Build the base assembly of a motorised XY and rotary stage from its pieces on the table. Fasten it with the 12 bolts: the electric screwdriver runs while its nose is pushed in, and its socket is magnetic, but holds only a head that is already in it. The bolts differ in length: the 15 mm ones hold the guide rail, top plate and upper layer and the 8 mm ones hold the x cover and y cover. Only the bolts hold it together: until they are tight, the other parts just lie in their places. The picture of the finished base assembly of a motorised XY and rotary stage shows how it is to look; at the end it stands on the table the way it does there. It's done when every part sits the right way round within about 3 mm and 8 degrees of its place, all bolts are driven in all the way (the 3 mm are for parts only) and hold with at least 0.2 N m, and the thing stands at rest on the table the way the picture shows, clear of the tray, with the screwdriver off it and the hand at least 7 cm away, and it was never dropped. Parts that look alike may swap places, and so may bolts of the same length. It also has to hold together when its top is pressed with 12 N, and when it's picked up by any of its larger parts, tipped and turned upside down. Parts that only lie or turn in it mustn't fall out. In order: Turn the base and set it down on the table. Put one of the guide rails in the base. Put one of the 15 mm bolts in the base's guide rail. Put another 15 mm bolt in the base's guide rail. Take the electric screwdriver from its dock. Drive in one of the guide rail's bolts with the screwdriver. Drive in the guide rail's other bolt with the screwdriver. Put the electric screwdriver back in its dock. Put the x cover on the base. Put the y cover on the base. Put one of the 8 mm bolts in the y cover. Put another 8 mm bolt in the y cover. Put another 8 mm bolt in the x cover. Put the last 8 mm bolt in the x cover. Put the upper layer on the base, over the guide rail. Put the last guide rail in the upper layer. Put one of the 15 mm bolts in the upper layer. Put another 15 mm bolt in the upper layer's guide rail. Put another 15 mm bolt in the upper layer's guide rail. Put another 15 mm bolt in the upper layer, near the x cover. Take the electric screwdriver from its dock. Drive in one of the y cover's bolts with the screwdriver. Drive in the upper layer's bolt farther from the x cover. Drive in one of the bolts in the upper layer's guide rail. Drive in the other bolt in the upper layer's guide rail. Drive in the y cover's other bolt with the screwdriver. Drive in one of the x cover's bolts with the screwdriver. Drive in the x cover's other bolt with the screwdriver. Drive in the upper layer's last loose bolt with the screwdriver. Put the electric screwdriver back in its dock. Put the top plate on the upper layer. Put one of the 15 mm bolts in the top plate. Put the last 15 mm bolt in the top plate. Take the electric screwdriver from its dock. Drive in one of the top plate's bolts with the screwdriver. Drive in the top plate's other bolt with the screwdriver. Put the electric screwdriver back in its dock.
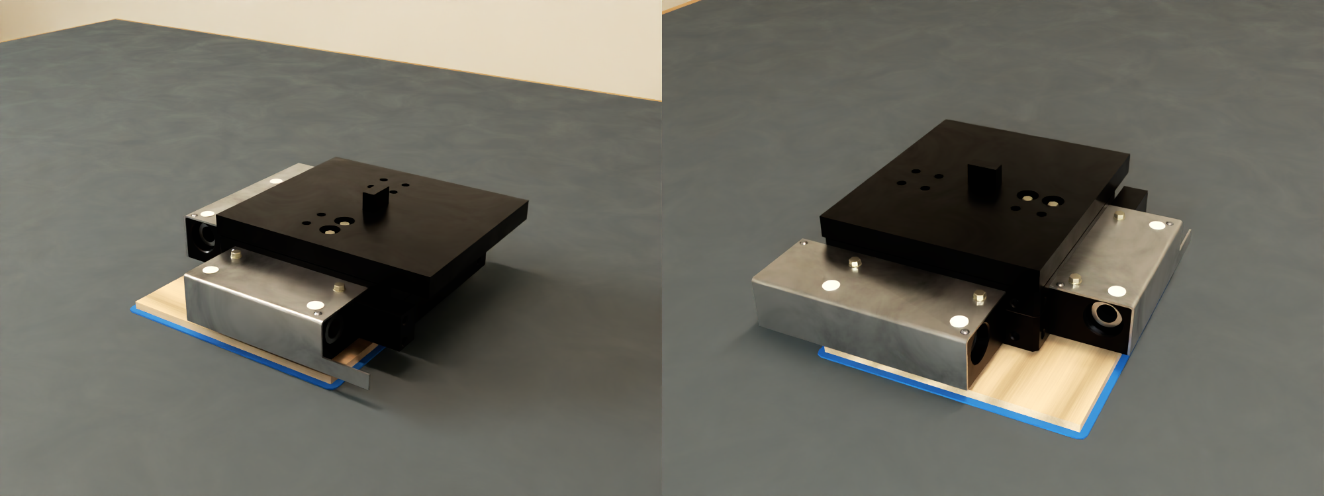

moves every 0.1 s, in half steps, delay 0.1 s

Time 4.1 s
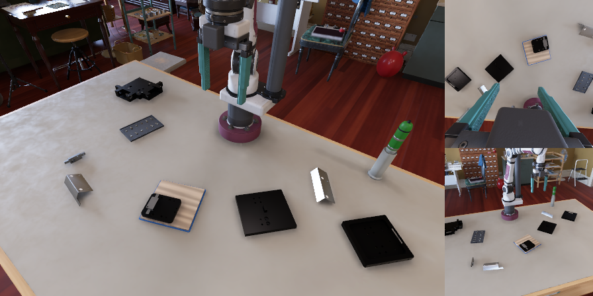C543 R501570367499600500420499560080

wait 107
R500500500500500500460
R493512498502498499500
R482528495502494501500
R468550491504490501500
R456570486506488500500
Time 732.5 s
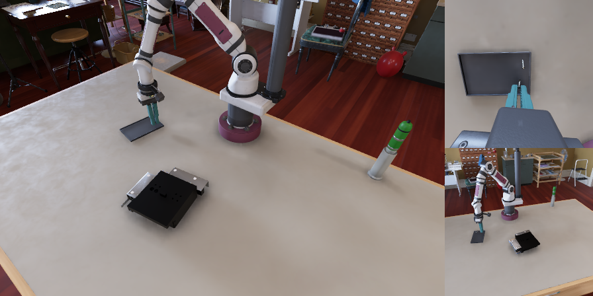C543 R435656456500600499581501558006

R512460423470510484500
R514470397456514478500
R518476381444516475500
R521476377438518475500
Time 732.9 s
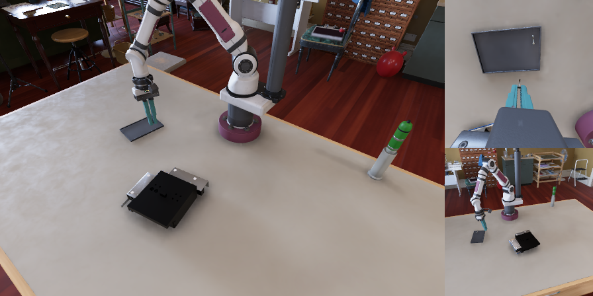C543 R438648439511596476586503551006

R521478378434522476500
R521478383434524474500
R522478387434526474500
R522478389436528476500
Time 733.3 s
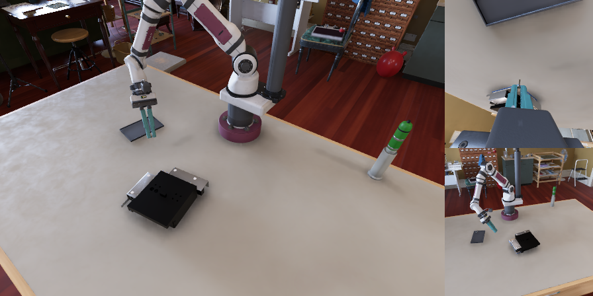C543 R443644413520573435594506535006

R524480388440530476500
R525480390445530477500
R527480391453528483500
R528480395459526490500
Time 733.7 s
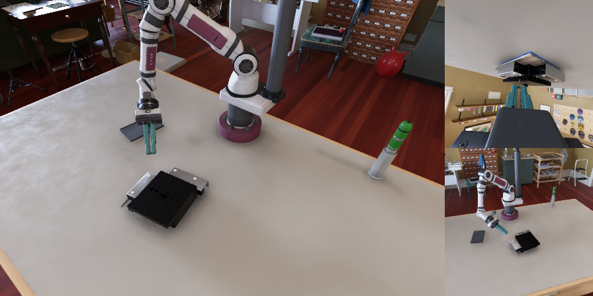C543 R448640389513538408599500514006

R530482399467524495500
R530486407475520499500
R524502428485516505500
R517518453491510505500
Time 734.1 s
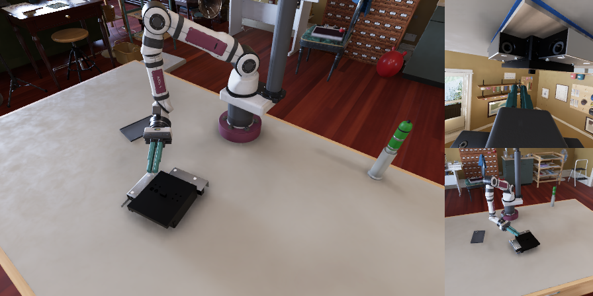C543 R454636368499517402600499499006

R508530477495506504500
R503532491
R501524498500500500500
R500514500
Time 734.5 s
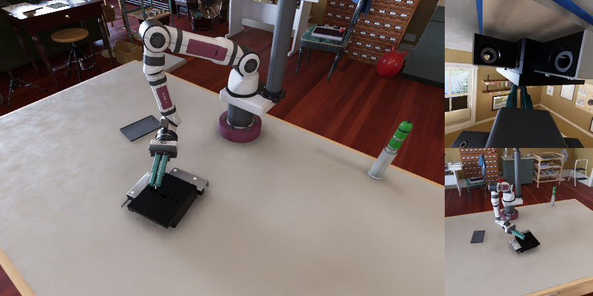C543 R455642363495514401600501495006

hold
hold
hold
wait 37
R501500498
